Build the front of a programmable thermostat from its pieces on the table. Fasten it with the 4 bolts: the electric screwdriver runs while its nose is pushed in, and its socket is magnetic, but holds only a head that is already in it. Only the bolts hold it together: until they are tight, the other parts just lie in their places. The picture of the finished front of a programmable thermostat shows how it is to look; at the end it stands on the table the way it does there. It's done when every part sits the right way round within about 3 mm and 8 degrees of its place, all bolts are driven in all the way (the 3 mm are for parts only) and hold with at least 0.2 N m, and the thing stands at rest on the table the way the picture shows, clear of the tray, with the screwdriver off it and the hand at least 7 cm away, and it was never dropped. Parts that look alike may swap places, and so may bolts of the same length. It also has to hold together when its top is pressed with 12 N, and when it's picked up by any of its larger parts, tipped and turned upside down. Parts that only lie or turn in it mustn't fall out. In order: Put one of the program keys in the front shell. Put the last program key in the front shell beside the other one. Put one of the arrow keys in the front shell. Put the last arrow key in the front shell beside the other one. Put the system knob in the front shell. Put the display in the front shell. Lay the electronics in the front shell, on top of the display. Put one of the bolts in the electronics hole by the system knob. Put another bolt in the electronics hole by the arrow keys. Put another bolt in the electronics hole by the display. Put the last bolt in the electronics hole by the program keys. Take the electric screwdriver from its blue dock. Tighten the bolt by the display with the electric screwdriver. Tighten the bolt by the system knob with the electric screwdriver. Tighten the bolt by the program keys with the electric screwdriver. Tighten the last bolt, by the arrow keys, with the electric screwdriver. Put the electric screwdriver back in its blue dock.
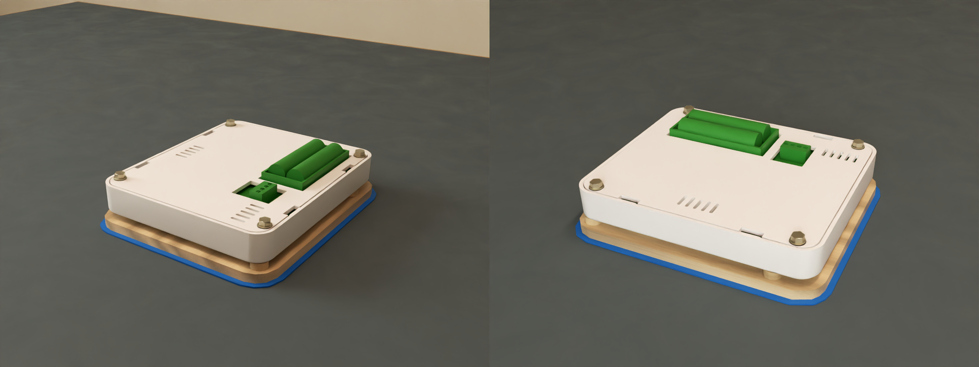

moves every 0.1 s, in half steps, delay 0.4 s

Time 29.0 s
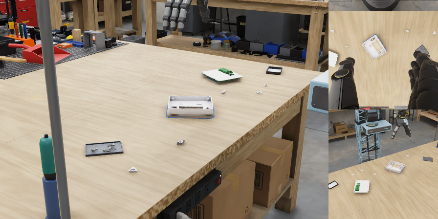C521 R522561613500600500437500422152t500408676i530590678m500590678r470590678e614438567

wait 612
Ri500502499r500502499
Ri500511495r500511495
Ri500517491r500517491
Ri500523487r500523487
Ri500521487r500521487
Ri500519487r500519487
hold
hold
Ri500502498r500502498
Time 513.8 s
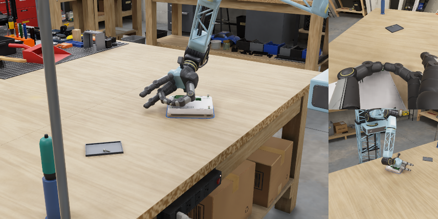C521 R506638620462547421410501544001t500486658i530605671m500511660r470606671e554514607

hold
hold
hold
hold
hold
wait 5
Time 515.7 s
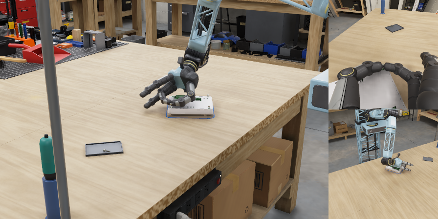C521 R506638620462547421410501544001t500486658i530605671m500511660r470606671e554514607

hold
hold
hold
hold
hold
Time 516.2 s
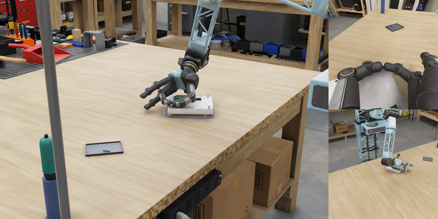C521 R506639621462547420410501544001t500486658i530605671m500511660r470606671e554515608

Rm500496498
Rt500501499m500499499
Rt500499500m500501500
hold
Rt500498500m500501500
Rt500497500i500506497m500503500r500505497
Ri500512492m500504500r500512492
Ri500514491m500503500r500515490
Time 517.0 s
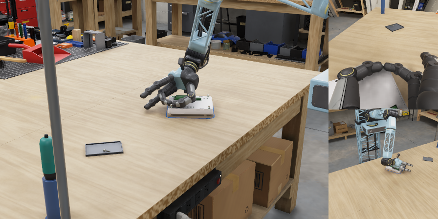C521 R506639621462547420410501544001t500486658i530605671m500511660r470606671e554515608

Ri500512491r500513490
Ri500508493r500508493
Ri500504496r500505496
Ri500505496
Ri500503497
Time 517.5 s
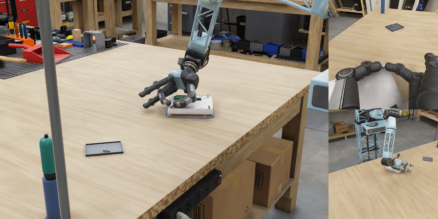C521 R507639621462547421410501544008t500483658i530615665m500515660r470615665e554515608

Ri500505496
hold
hold
R502498501
R503490504
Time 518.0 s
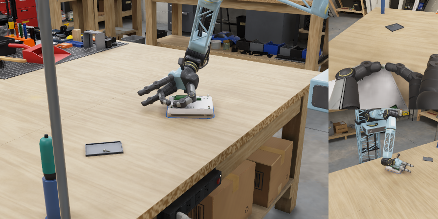C521 R507639621462547421410501544008t500483658i530622660m500515660r470625657e554515608

R504480506e503490495
R503476508
R504482506
R502488505
hold
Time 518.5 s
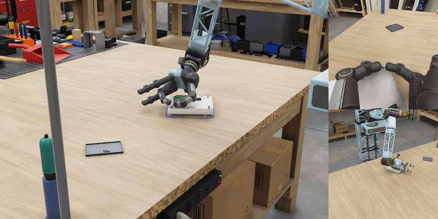C521 R507638621462547420410501544008t500483658i530625657m500515660r470624657e555515608

hold
hold
hold
hold
hold
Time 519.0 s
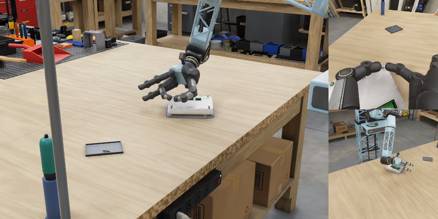C521 R507634623462547421410501544008t500483658i530625657m500515660r470624657e555513607

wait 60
R496496494504504500500
R493490488508508497500
R487484476519520491500
R480482466531532486500
R478482457537538482500e490392385
R477486454537538478500
R477490456536538475500
R475490455533538476500e506418379
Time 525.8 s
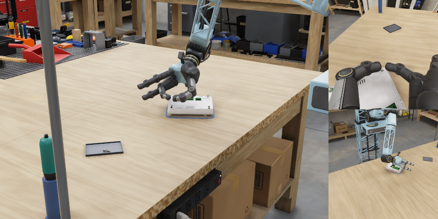C521 R506633620458552426413501550008t500483658i530625657m500515660r470624657e555506602

R475494455530538474500
R476498458528538473500
R474498457526536473500e507456395
R475498459523532475500e512464417
R477498465517528477500
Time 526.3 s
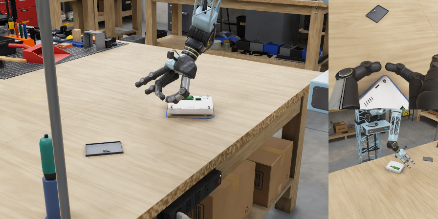C521 R500631610451578461434496575008t500483658i530625657m500515660r470624657e554482573

R477500469515526478500
R474500466514526480500
R474502466514528480500
R474504466512530479500
R471504462509530480500
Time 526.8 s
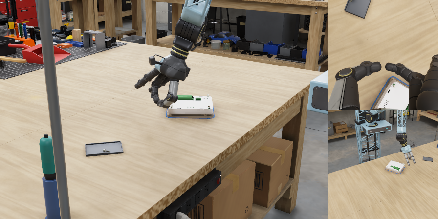C521 R495631602461591489456492590008t500483658i530625657m500515660r470624657e555473550

R472504460509530482500
R474502461509532482500
R469504457507534481500
R464506450504540482500e474592391
R459510445503546484500
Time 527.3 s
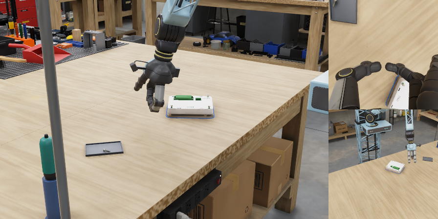C521 R489631594477597506478489597008t500483658i530625657m500515660r470624657e549479524

R454512438502552486500
R450512432500558491500
R446512426500564496500
R446514422499568497500e490572460
R445518419498568499500
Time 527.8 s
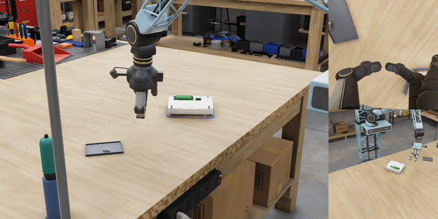C521 R481632582497599515512485598008t500483658i530625657m500515660r470624657e543499497

R444520421499568502500
R447520424499568502500
R453520431500560500500
R459520445498550499500
R470516460497534501500
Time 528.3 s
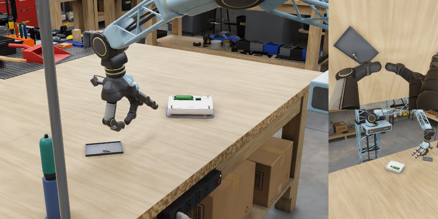C521 R467635563510599513562483577008t500483658i530625657m500515660r470624657e540518485

R481512474497522501500
R491506487499510502500
hold
hold
hold
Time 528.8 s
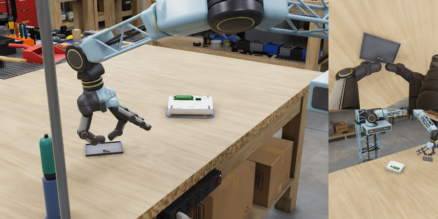C521 R456640547515598508590483539008t500483658i530625657m500515660r470624657e537530484

hold
hold
hold
hold
hold
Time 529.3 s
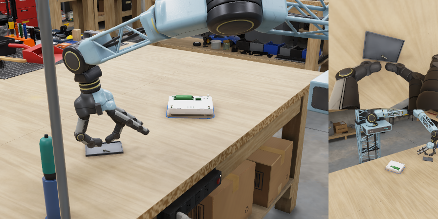C521 R455641545515599507592483535008t500483658i530625657m500515660r470624657e537530484

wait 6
R501504503
R500508504
R499510506
R497510505
R497508505
R497508505
R497508505
R500510504
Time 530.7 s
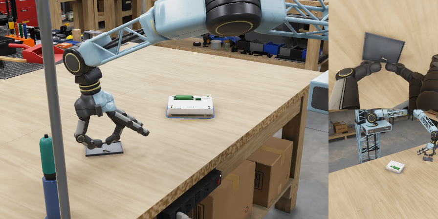C521 R455642546515599507592483535008t500483658i530625657m500515660r470624657e536531485

R500510504
R500508504
R497508505
R498508504
R499508502
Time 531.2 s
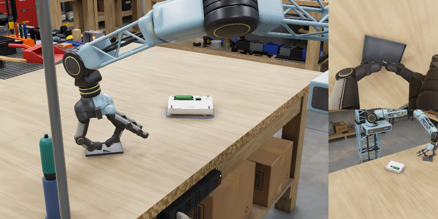C521 R454645547515599507592483535008t500483658i530625657m500515660r470624657e535533486

R502506501
R502506501
R502506501
hold
hold
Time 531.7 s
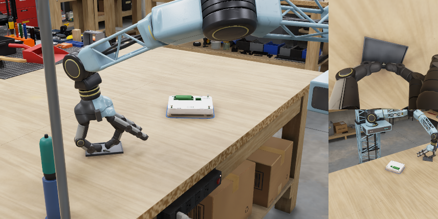C521 R454647548515599507592483535008t500483658i530625657m500515660r470624657e535534487

R500500500
hold
hold
Rt500499500
Rt500499499
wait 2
Rt500501500m500499500
Rt500504501m500495500
hold
Rt500505500m500495500
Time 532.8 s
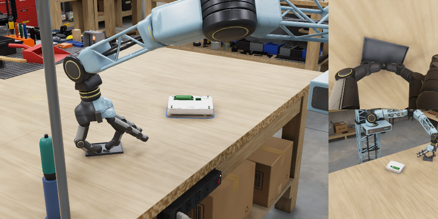C521 R454648548515599507592484535009t500483658i530625657m500515660r470624657e535535487

Rt500499500m500495500
Rt500501499i500498501m500498499
Rt500501498i500495504r500497503
R500500500t500504498i500493506m500498499r500495504
Ri500494505r500494505
Rt500503499i500493506
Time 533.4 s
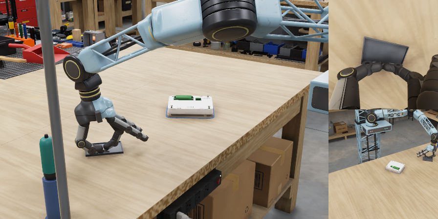C521 R454647548515599507592484535001t500485659i530625657m500509660r470624657e535535487

Ri500494505r500499500
Ri500495504
Ri500499501
Ri500501499r500504497
hold
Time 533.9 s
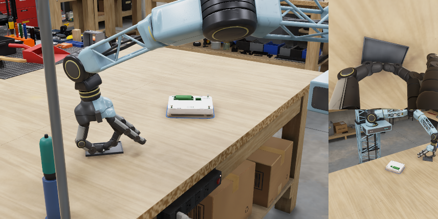C521 R454648548515599507592484535000t500487657i530616664m500508659r470615665e535535487

Ri500502498
hold
hold
R501500503
R499500506
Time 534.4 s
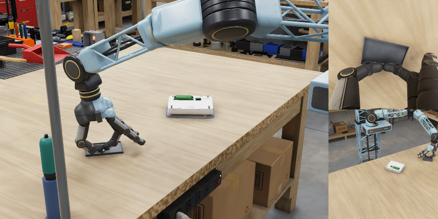C521 R454647548515599507592484535000t500487658i530612667m500508659r470613667e535535487

R498500510
R496500514
R495500511
R496500509
hold
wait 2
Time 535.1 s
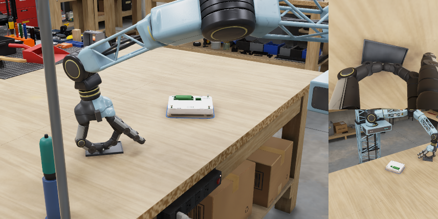C521 R453647550515599507592483535000t500487658i530611668m500508659r470614666e534535489

hold
hold
hold
Rr500503497
Rt500500499m500501500r500505496
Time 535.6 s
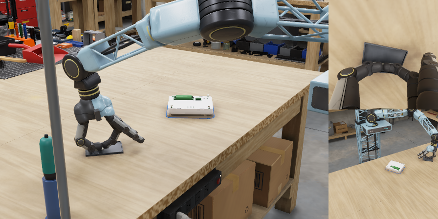C521 R453647551515599507592484535000t500487658i530611668m500508659r470614666e534535490

Rt500498500i500513490m500504500r500509492
Rt500496501m500506501r500510492
Rt500496501i500510492m500506501r500509492
Ri500508493r500508493
Ri500505496r500505496
Rt500499500r500504496
Rr500501499
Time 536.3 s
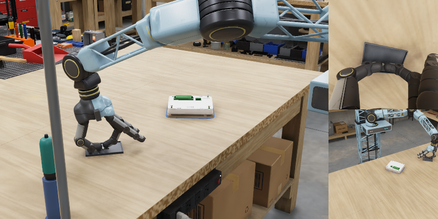C521 R453648551515599507592484535004t500485658i530620662m500512660r470619662e534535490

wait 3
R500498500
R500488500
R499478502
R501472503
R502474501
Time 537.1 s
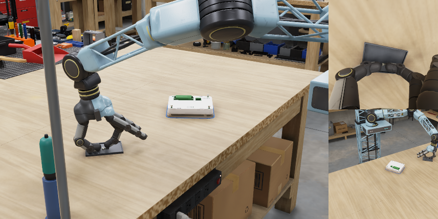C521 R453648551515599507592484535009t500483658i530625657m500515660r470625657e534535490

R500484500
hold
R500500500
hold
R500498500
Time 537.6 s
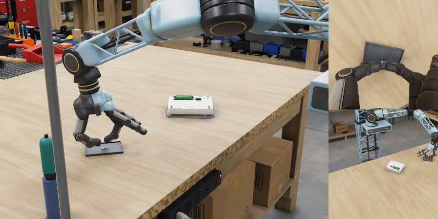C521 R453643551515599507592484535009t500483658i530625657m500515660r470625657e534532490

hold
hold
hold
hold
hold
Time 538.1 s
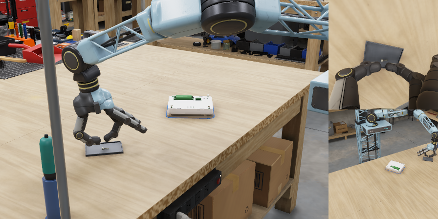C521 R453642551515599507592484535009t500483658i530625657m500515660r470625657e534531490

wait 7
Rt500501500m500499500
R502500501499494502500
R503500499499484502500
R504498500499468502500
R504498500499450502500e508484488
R505496503496434503500
R506496501496424503500
R506496501496418503500e512458497
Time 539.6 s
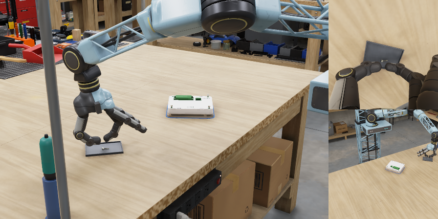C521 R453642551514599507590484540007t500484658i530625657m500514660r470625657e535531489

R506496501496416503500
R506496501495416502500
R505494503495416502500e508452521
R507496503496420500500
R506498501496428500500
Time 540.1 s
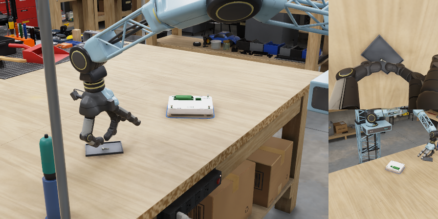C521 R454642551507599510554488583007t500484658i530625657m500514660r470625657e537523488

R504496502496442498500
R503496504498460499500e501482516
R503500499498476499500
hold
hold
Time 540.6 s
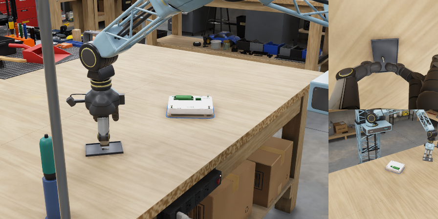C521 R455641551499600508486492599007t500484658i530625657m500514660r470625657e539511494

hold
R500498500
hold
hold
hold
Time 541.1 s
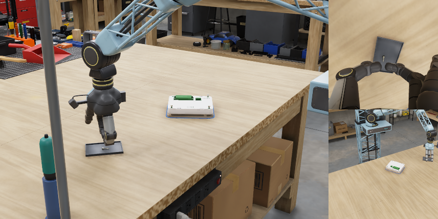C521 R456641552499600506466494594007t500484658i530625657m500514660r470625657e539509496

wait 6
R497504501
R497506501
R496510500
R496510498
R496510498
R496508498
R496508500500502500500
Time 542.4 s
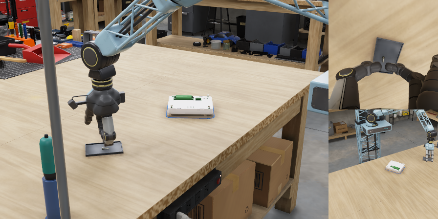C521 R455642552499600506466494594007t500484658i530625657m500514660r470625657e539509496

R496508500
R496510500
R496508498
R496508498
R496508500
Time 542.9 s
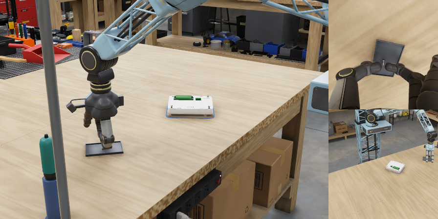C521 R454644551499600506467494594007t500484658i530625657m500514660r470625657e538511497

R497508501
R500506500
R500504500
R500506500
R500506500
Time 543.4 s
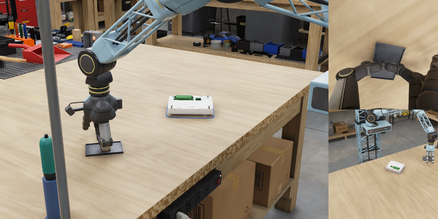C521 R453646551499600506467494594007t500484658i530625657m500514660r470625657e537514497

R500506500
hold
R500500500
hold
hold
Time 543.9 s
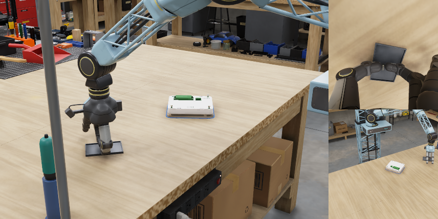C521 R453648551499600506467494594007t500484658i530625657m500514660r470625657e536515497

hold
Rt500499501
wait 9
R502500501t500498501
R503498504
hold
Rt500499500
Rt500501500
R502500501500502500500
hold
hold
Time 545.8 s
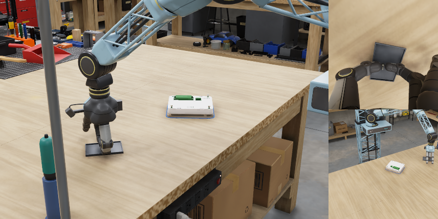C521 R453648552499600506467494594008t500483658i530625657m500514660r470625657e536514498

R500500500
hold
hold
hold
Rt500500499
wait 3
Rt500503500m500496500
Rt500504501m500495500
Rm500495500
Rt500504500m500495500
Rt500501498i500498501m500497498r500499501
Rt500502498i500494505m500496497r500495504
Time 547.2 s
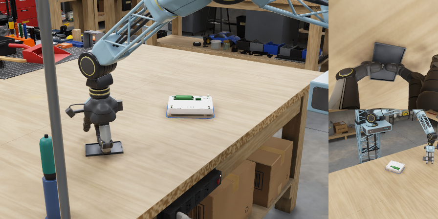C521 R453648552499600506468494595004t500485657i530625657m500513660r470625657e536514498

Ri500493506r500493506
Rt500502498i500492506r500493506
Ri500492506r500492506
Ri500492506r500493505
Ri500493505
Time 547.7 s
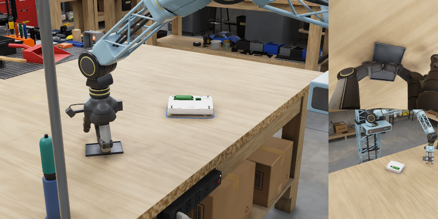C521 R453648552499600506468494595001t500486658i530622659m500511660r470622659e536514498

Ri500492505r500494504
Rr500494504
hold
Rr500497502
Rr500498501
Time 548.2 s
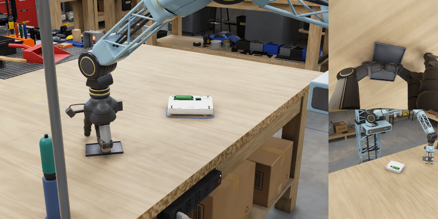C521 R453648552499600506468494595001t500486658i530611667m500511660r470613666e536514498

hold
hold
Rr500499500
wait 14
R502496501
R501490503
R506482511500496500500
R513474524500494500500
R524466542500490500500
R533462557500486500500
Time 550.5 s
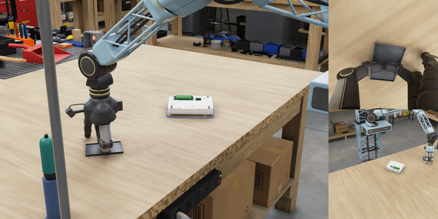C521 R453648552499600506468494595001t500486658i530606670m500511660r470605671e536514498

R540466574500480500500e510452540
R545470583500478500500m500497499
R549474589500478500500
R550478592500478500500e508460559
R551482595501478498500
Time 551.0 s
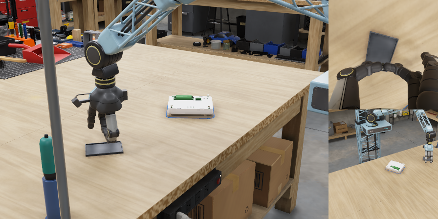C521 R457641559498600506462494592001t500486658i530606670m500511660r470605671e538507502

R551484595501480498500
R551486595497480501500
R552486595496480503500e512464583
R551488593492480507500t500503498m500496498e513468586
R548490587488480512500e518468597
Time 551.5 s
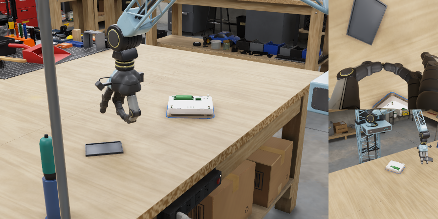C521 R470635581497600506444494583001t500486658i530606670m500511660r470605671e540496516

R548492587482482516500e523470615
R548494587475482519500e522484618
R547496584469482523500e513506612
R541498577467482522500e506524605
R536496570467484522500e507530607
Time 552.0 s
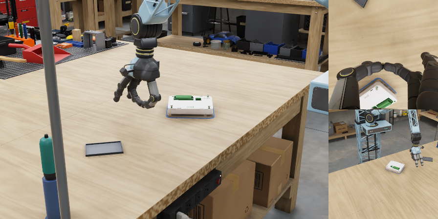C521 R482632604492600500430495571001t500486658i530606670m500511660r470605671e544487538

R534496565467486522500
R533498562466488521500e524538628
R531502561462488520500
R528506557461488521500
R528506557458486522500
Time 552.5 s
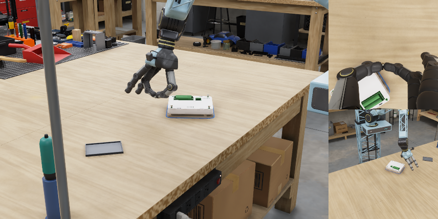C521 R493631623477594474420497560001t500486658i530606670m500511660r470605671e547488565

R532510559457486522500e534596633
R532516559453486520500
R529520551456490519500
R525520545464492516500
R516516527475496510500
